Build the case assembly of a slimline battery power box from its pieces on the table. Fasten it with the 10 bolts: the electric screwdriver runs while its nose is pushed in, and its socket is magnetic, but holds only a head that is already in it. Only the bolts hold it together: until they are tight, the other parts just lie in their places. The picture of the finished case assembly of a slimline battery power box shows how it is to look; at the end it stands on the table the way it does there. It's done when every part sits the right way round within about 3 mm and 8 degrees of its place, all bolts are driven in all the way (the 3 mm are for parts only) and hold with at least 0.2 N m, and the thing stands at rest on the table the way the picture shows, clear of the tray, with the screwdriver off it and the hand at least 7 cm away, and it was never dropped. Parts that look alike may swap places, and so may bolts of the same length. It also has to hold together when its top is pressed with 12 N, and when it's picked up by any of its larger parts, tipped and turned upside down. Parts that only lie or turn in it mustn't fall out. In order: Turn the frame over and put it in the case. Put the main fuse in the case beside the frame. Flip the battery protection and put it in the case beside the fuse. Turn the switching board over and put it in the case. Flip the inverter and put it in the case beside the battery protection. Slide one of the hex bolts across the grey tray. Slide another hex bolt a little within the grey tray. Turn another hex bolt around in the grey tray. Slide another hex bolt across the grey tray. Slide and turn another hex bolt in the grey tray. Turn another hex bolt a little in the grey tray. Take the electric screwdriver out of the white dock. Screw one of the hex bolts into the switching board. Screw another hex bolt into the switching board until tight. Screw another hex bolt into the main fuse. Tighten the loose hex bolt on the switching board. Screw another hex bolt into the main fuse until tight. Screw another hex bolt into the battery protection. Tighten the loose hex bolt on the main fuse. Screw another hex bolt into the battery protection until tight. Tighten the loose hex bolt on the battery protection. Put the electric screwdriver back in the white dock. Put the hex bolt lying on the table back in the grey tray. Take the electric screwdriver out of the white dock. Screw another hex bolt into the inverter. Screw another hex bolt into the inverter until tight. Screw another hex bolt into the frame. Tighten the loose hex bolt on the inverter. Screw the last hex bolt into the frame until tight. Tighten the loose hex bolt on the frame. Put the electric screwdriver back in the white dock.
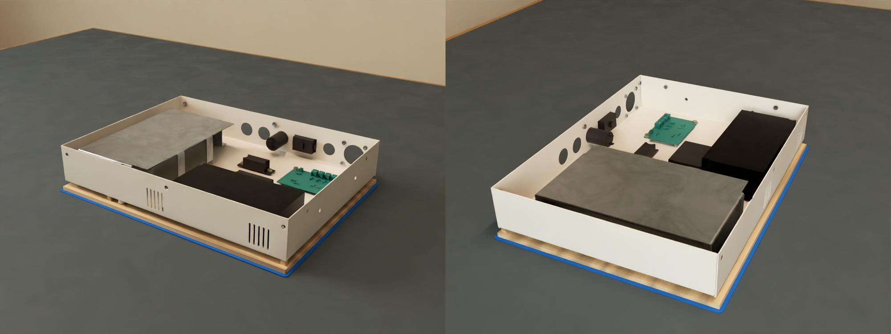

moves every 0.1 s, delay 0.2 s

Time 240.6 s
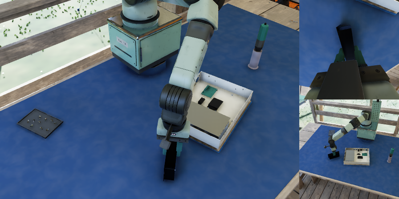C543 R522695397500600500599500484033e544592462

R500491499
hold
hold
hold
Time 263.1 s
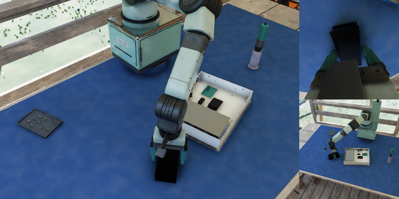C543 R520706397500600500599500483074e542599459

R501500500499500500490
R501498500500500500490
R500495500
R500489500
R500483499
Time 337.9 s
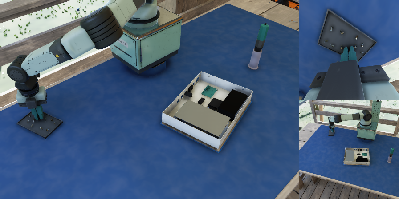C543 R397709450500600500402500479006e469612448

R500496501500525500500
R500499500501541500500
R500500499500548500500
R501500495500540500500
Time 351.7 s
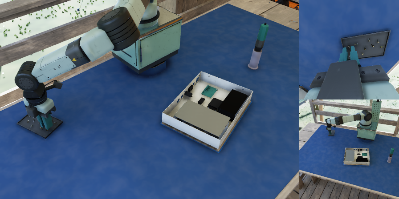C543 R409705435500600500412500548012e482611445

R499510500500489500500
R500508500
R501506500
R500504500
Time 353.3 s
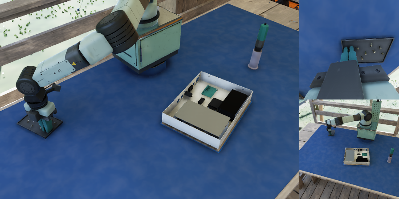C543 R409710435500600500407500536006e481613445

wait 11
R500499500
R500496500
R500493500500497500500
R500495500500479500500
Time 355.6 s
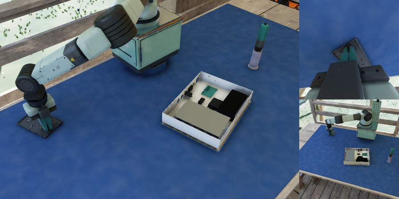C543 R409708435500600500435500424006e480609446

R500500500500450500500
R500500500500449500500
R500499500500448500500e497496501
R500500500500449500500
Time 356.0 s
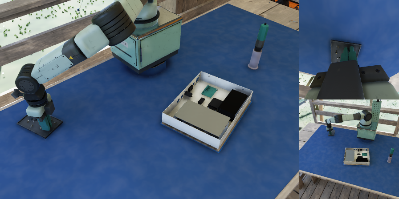C543 R409708435500600500503500400006e478607446

R500500500500450500500
R500500500500450500500
R500500500500453500500
R500500500500469500500
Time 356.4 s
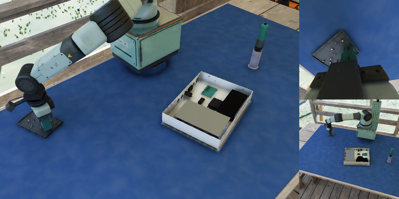C543 R409708435500600500570500429006e476604447

R501500500
R501504500500498500500
R501507500
R500507500
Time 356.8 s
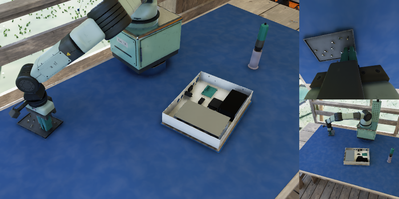C543 R409708435500600500587500451006e476603447

R500504500
R500502500
hold
hold
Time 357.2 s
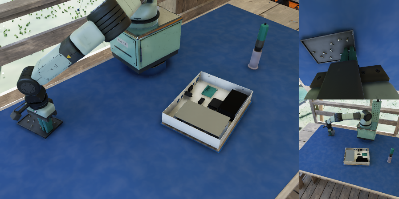C543 R409710435500600500587500451006e475605447

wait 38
R500500500500500500514
R500500500500500500506
hold
R502500499500500499497
hold
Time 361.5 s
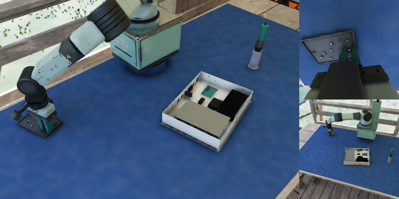C543 R409710435499600500587501451020e475605447

hold
hold
R500494500501498499497
R500486501502496499500
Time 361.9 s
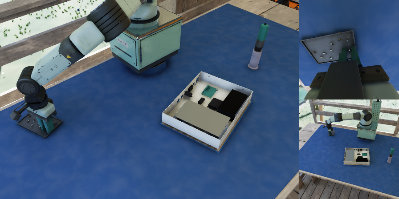C543 R409710435500600500587500451016e475605447

R499484503505493498497
R499487507508490496500
R497492511510488496500
R495495514511487496500
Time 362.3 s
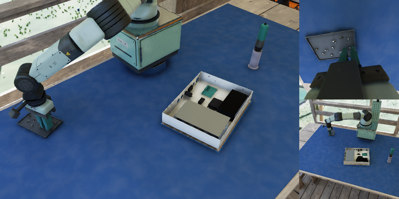C543 R409705436502600506591500458013e475603447

R495497515511486496500
R494498516511486497503
R493500516511487498500
R493500516511487498500
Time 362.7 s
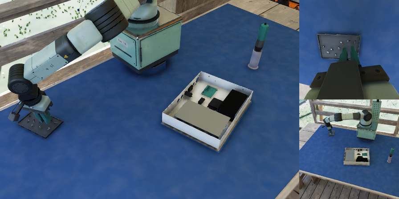C543 R407703442505597522597500476013e473607447

R495499514510488499497
R495500512508490500500
R496502509506492500497
R498504507505495500500
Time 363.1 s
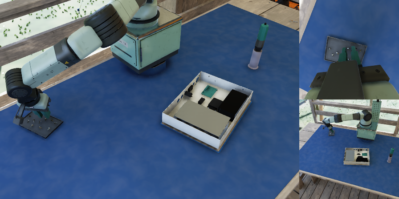C543 R405703448502593537600500494016e473611447

R499503504503497500500
hold
hold
R500500500500500500503
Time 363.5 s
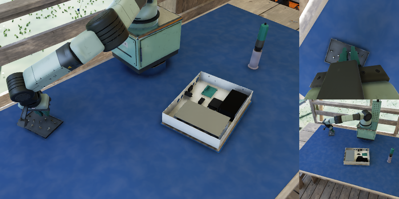C543 R404704451499591542600500501013e473613447

hold
hold
R500500500500500500497
hold
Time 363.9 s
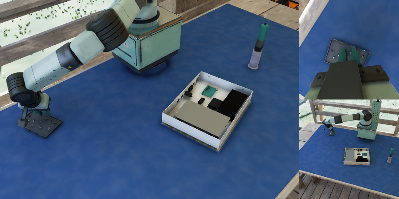C543 R404704451499591542600500501016e473613447

R500500500500500500497
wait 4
R500500500500500500503
hold
hold
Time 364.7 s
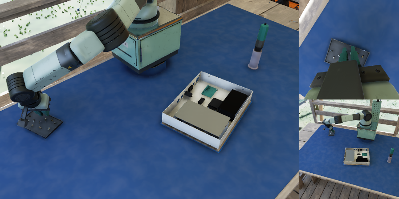C543 R404704451499591542600500501013e473613447

R500500500500500500497
hold
R500500500500500500497
hold
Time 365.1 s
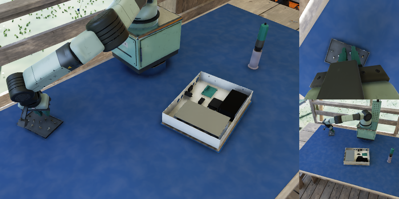C543 R404704451499591542600500501013e473613447

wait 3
R500500500500500500503
hold
R500500500500500500497
hold
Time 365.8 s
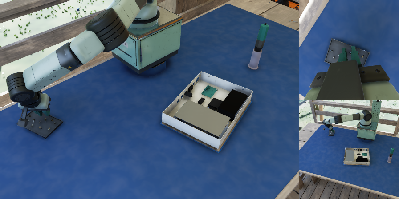C543 R404704451499591542600500501016e473613447

R500500500500500500497
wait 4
R500500500500500500503
hold
hold
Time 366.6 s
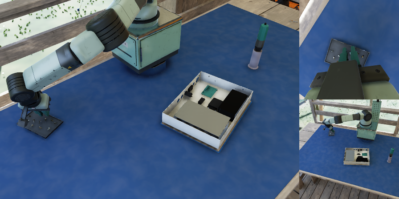C543 R404704451499591542600500501013e473613447

R500500500500500500497
hold
R500500500500500500497
R500500500500500500496
hold
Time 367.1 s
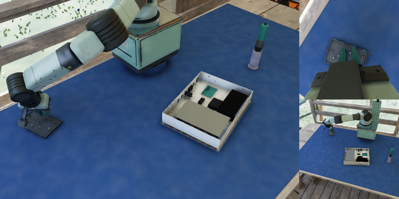C543 R404704451499591542600500501013e473613447

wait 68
R500502500
R500507500500498500500
R500511500500497500500
R500510500
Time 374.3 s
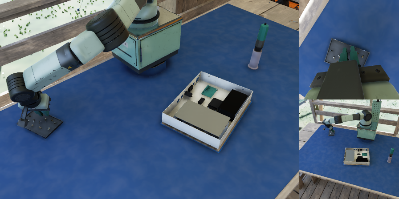C543 R403704451499591542600500502012e473614447

R500507500500499500500
R500504500
R500503499
hold
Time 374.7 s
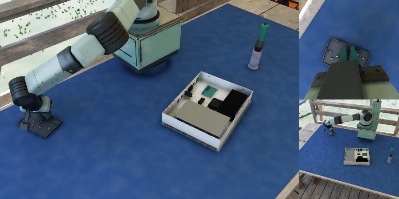C543 R404708451498591542600500504012e473616447

R500501500
R500501500500500500497
hold
R500500500
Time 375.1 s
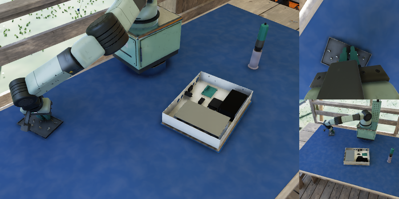C543 R403709451498591542600500504012e473616447

R500500500500500500497
hold
hold
hold
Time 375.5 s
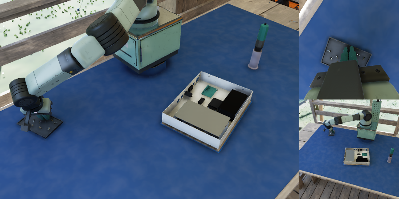C543 R403709451498590542600500505006e473616447

R500499500
R500498500
R500498500
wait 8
R500497500
R500494500
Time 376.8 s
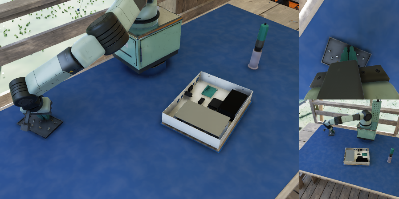C543 R404708451498591542600500505006e473616447

R501493496500504500500
R502496489500512500500
R502499483500517500500
R503500481500519500500
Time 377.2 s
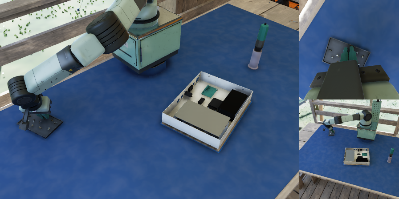C543 R404706449501591542600500497006e472615447

R503500481500520500500
R503500482499519500500
R502499481499519500500
R502500481500519499500
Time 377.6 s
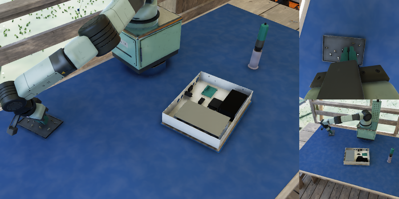C543 R405706441513591540595500469006e465619449

R502503485500515499500
R501506492500508500500
R500508498
R500507500
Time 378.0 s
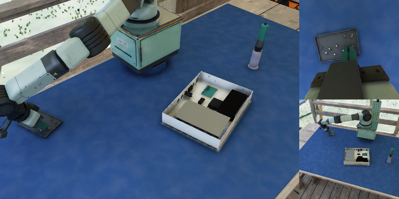C543 R406707434521590537587500450006e458623452

R500504500499500500500
hold
hold
hold
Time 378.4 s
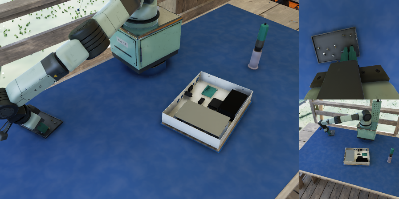C543 R406709435521591536586500450006e458624452

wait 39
R500500500500500500506
hold
hold
hold
hold
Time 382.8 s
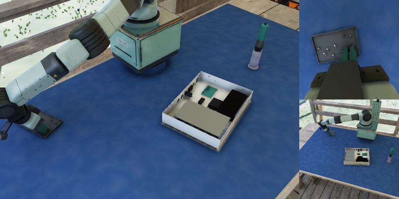C543 R406709434521591536586500450012e458624452

R500495500500499500500
R499488500499497501500
R497485501496493502500
R495487503494489503500
R492491506492486503500
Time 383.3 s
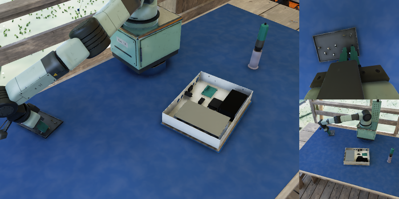C543 R405706435519591536588500453012e460620451

R490495509491484503503
R488499511491484503500
R488500511491484503500
R488500512491485502497e504486500
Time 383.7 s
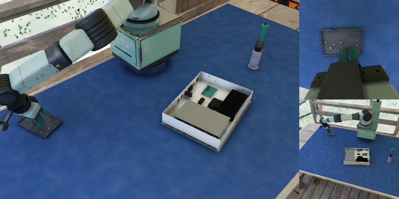C543 R402702438509596527596499472015e466611449

R490500512491485501500
R489501512491484501497
R489500511491485501500
R490501510491486500500
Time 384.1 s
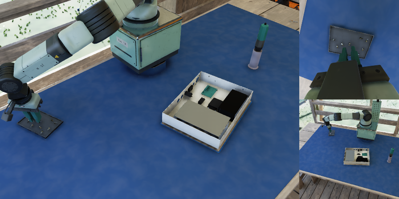C543 R397703443501599515600500494012e466605450

R492501508492488499500
R495503506494490499500
R497507503496493499503
R499507501498496500500
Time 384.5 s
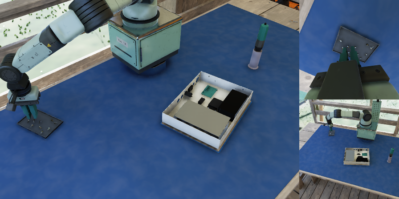C543 R393703447500600503599500514012e460599453

hold
R500500500500500500497
hold
R500500500500500500497
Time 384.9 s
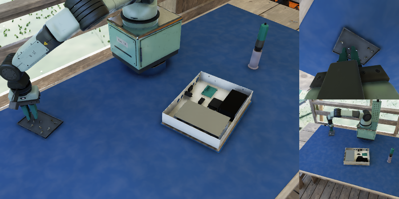C543 R393705447500600500598500519015e459599453

hold
R500500500
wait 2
R500500500500500500503
hold
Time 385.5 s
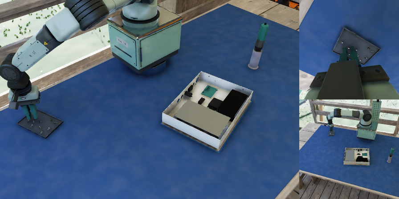C543 R393705447500600500598500519012e459599453

R500500500500500500497
hold
R500500500500500500497
R500500500500500500496
hold
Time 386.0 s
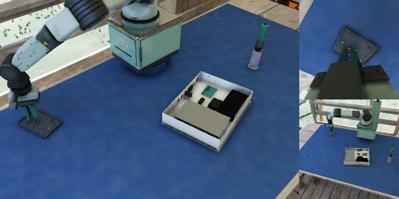C543 R393705447500600500598500519012e459599453

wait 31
R500505500
R500510500
R500510500
R500508500
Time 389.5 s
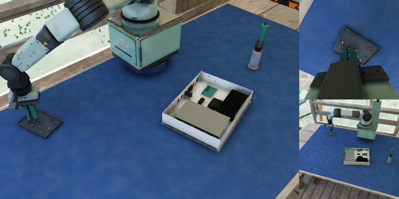C543 R393707447500600500598500519010e459600453

R500506500
R500504500
R500502500
hold
